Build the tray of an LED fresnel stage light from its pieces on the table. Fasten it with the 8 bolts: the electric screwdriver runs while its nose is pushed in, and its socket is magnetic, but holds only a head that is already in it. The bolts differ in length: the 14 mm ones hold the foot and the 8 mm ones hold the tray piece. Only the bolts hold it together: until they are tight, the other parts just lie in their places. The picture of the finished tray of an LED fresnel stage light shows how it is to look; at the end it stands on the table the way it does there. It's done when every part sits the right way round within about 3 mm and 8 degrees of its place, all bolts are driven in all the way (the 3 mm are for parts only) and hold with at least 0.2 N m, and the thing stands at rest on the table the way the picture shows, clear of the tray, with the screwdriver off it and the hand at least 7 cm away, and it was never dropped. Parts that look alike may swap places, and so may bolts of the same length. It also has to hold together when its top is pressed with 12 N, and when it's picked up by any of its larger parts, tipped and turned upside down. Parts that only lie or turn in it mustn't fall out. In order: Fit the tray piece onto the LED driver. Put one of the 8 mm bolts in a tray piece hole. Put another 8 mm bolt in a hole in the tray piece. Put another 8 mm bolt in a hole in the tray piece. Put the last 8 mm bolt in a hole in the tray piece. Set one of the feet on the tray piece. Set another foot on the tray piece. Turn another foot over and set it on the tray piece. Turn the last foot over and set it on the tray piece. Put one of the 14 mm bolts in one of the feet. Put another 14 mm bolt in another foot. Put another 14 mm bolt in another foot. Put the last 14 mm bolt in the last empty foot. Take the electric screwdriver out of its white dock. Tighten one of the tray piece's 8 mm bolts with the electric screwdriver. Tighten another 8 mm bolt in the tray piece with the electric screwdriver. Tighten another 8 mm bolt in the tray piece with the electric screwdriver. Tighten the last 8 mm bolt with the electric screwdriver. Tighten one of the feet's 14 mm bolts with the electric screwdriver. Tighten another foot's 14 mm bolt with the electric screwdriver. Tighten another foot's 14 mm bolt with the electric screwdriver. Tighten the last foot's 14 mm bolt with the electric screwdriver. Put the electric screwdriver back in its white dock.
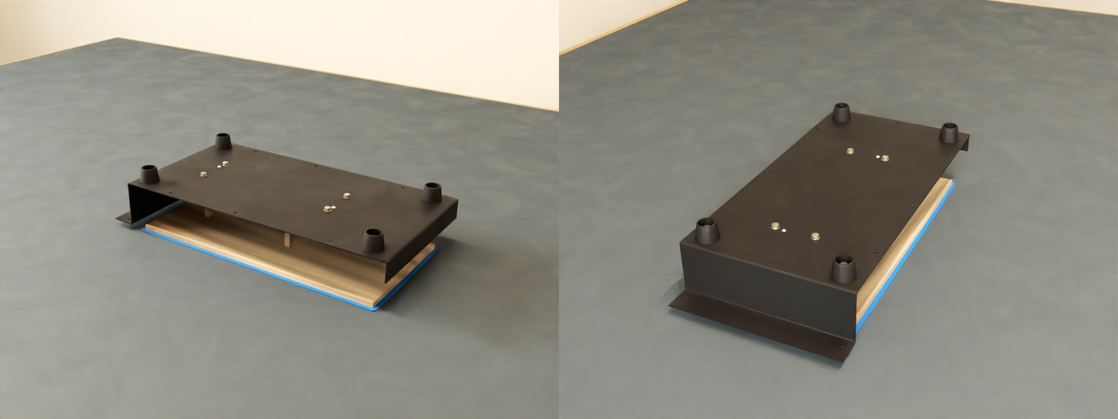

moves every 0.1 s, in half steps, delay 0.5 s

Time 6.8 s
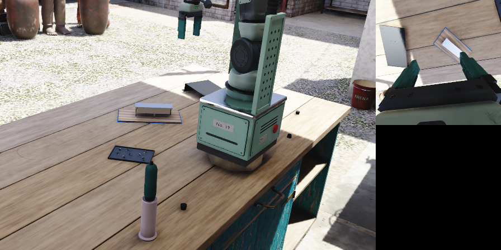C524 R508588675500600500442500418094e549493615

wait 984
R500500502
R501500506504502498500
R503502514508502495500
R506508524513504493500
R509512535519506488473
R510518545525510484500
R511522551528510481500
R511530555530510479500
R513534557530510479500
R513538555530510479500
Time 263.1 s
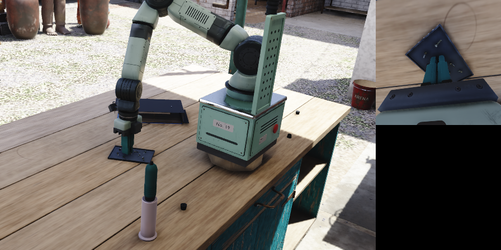C524 R460674583500600500555500583006e480546621

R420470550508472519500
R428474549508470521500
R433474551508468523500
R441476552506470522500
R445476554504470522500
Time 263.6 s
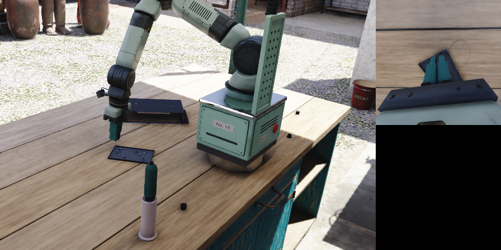C524 R446665591489599504541500591006e484541623

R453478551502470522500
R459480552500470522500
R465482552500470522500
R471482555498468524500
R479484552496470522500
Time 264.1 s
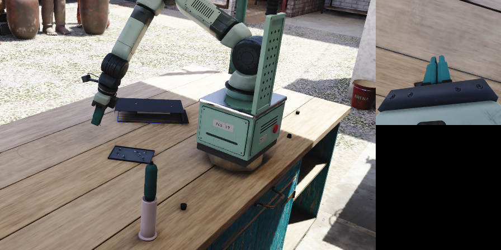C524 R427658604469595504513500599006e487538629

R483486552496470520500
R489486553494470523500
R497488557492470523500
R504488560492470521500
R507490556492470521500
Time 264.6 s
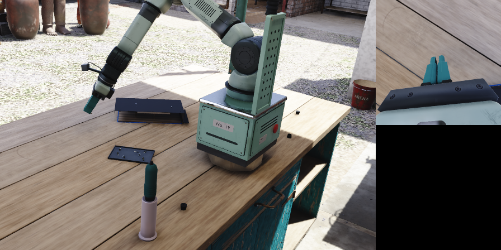C524 R417652619450586492484500599006e494538641

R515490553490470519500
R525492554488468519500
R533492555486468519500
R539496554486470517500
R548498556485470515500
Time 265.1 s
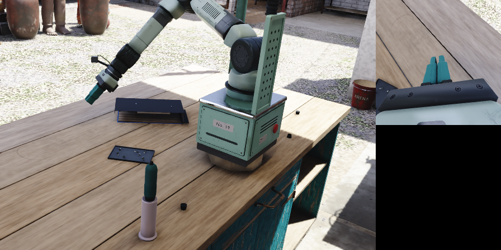C524 R416649633439574471457499590006e507547662

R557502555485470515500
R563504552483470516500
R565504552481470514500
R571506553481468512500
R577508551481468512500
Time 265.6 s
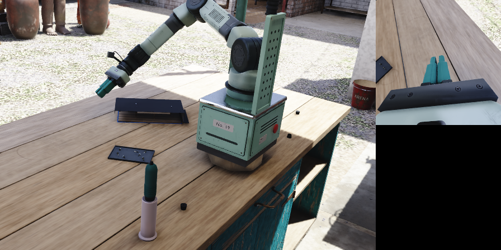C524 R424647648439558446433499574006e519557674

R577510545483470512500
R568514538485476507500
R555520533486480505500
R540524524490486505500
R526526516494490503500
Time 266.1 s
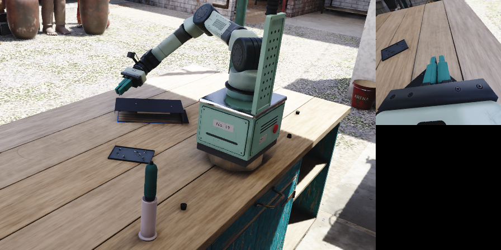C524 R440648662450542424416499555006e527571681

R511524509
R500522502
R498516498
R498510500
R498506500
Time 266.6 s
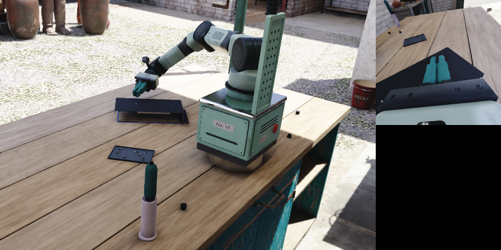C524 R458653673465528410407498536006e529588683

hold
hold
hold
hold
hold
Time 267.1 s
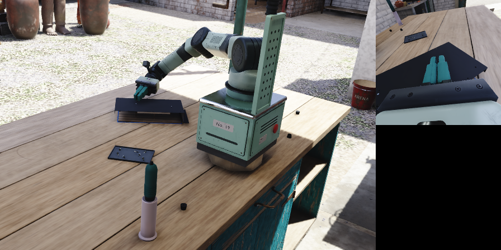C524 R458657674466527410406499535006e527594681

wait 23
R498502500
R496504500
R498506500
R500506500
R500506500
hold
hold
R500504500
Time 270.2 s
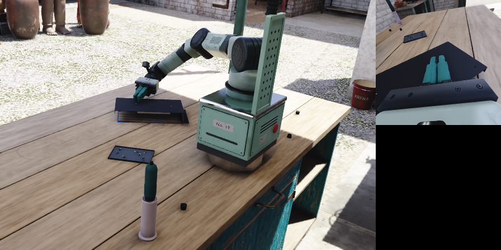C524 R458658673466527410406499535006e526595681

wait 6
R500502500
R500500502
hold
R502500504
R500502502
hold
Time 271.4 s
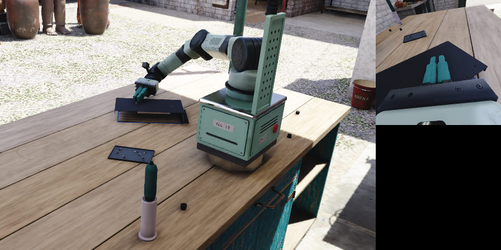C524 R458659674466526410406499535006e526596680

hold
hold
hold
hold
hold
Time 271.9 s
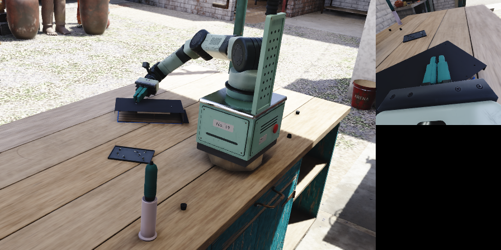C524 R458659674466527410406499535006e526596680

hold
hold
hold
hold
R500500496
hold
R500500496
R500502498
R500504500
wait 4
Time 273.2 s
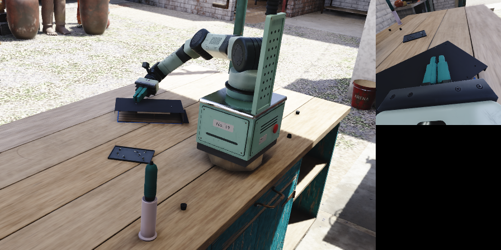C524 R458659673466527410406499535006e526596681

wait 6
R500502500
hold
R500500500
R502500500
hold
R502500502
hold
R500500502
